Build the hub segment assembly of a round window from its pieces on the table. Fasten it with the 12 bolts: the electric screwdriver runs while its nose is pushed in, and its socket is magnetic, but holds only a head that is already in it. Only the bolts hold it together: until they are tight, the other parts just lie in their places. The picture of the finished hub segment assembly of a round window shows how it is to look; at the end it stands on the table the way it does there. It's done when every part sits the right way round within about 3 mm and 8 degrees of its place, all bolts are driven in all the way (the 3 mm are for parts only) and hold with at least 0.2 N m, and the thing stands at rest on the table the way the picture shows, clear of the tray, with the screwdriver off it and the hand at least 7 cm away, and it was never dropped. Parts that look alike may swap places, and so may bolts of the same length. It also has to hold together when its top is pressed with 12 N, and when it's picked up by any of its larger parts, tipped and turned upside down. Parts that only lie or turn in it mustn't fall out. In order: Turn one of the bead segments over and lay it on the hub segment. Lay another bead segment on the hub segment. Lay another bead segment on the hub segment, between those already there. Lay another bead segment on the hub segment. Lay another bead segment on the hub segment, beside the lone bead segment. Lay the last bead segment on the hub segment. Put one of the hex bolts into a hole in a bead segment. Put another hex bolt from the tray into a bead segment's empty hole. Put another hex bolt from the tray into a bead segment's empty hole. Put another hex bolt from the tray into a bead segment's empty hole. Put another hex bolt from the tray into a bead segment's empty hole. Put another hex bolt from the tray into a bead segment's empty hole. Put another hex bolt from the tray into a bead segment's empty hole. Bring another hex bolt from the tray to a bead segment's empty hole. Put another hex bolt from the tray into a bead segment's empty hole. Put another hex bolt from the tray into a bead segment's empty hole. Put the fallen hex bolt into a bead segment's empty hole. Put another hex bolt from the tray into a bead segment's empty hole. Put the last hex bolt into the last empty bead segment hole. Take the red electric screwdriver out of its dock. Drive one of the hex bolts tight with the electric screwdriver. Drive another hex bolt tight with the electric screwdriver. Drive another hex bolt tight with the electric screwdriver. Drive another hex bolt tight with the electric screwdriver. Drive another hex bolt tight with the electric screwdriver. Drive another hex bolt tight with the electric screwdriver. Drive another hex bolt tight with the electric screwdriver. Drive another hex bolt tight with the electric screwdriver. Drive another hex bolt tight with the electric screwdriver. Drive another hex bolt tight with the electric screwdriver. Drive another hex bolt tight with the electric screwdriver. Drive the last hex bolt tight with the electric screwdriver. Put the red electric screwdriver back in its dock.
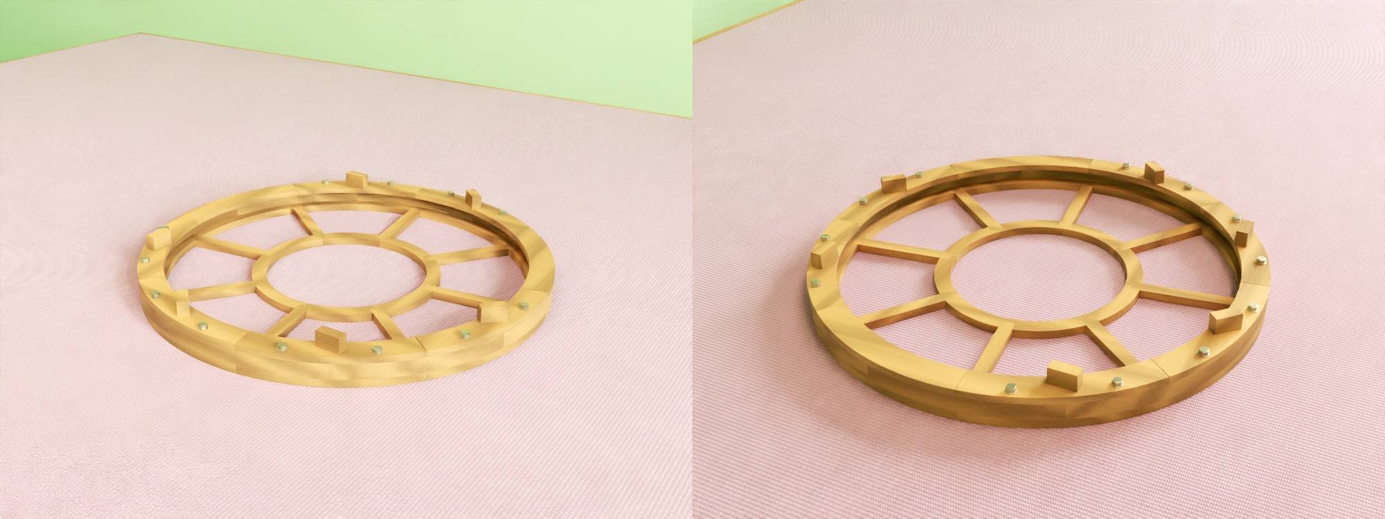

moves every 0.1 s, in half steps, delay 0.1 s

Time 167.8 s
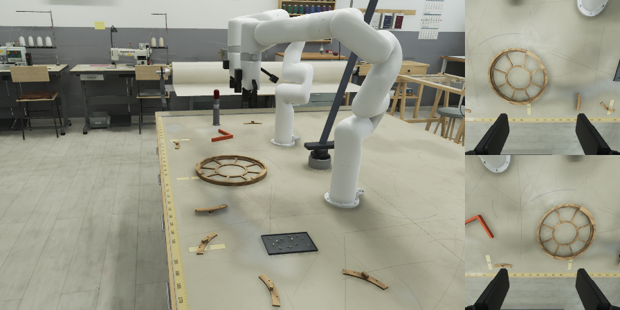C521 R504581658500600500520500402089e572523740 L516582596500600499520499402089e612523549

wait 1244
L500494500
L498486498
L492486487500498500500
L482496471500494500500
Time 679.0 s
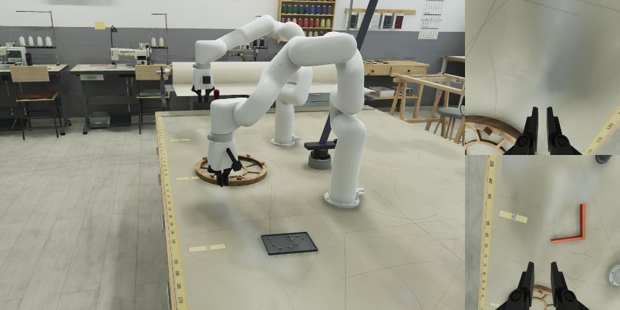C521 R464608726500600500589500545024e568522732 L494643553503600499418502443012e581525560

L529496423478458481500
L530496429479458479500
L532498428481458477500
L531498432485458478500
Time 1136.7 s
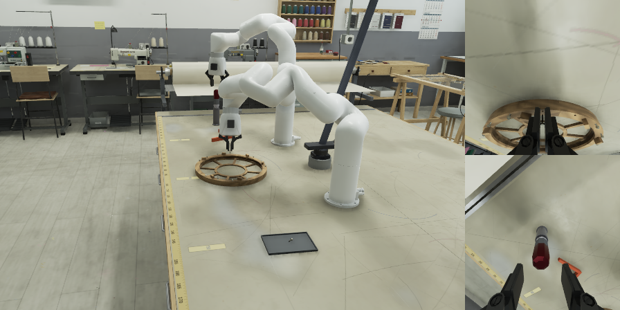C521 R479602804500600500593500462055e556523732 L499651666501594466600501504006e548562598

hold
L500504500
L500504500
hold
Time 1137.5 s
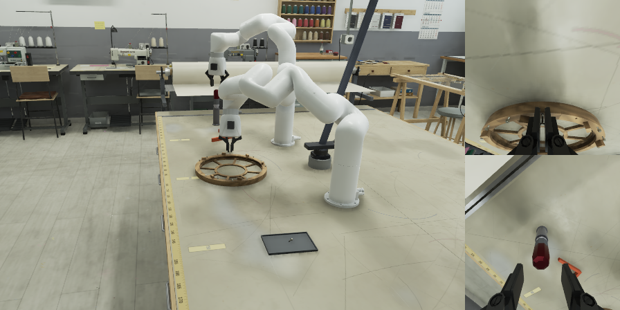C521 R479602804500600500593500462055e556523732 L499653666500594466600501504006e548562598

L498504500
hold
L500500500
hold
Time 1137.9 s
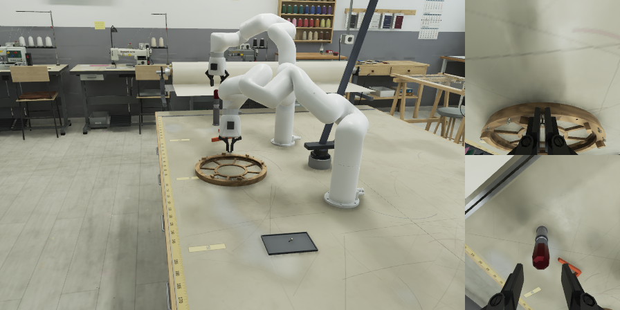C521 R479602804500600500593500462055e556523732 L499653666501594465600501504006e548563599

hold
hold
hold
hold
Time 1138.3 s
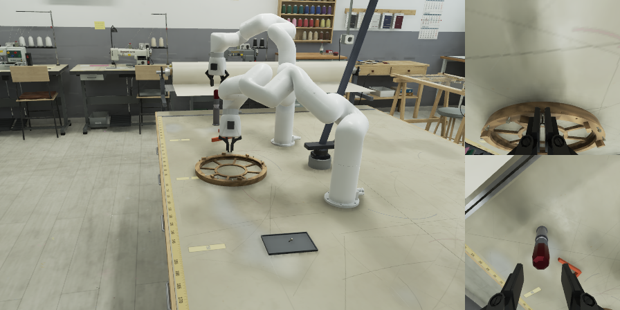C521 R479602804500600500593500462055e556523732 L499653666500594466600501504006e548562598

hold
hold
hold
hold
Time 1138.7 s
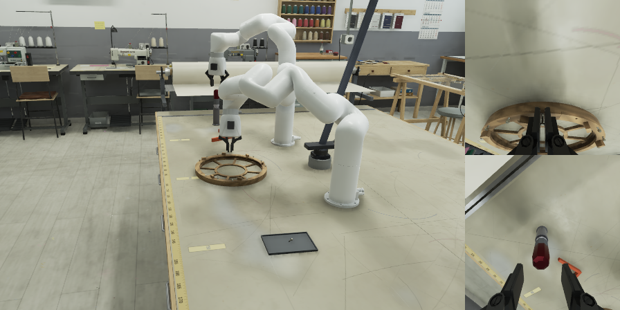C521 R479602804500600500593500462055e556523732 L499653666500594466600501504006e548562598

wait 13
L498498500
hold
L500500500
hold
hold
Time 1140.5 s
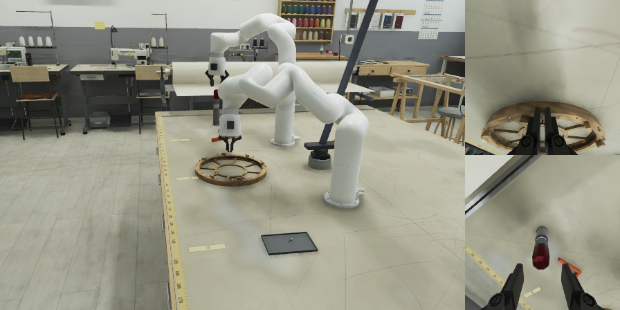C521 R479602804500600500593500462055e556523732 L499653666501594466600501504006e548562598

L500502500
hold
L500502498
hold
L500500500
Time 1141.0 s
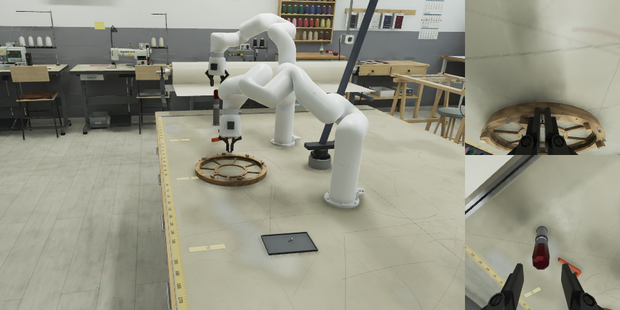C521 R479602804500600500593500462055e556523732 L499653666500594466600501504006e548562598

hold
L500500502
hold
L500500500
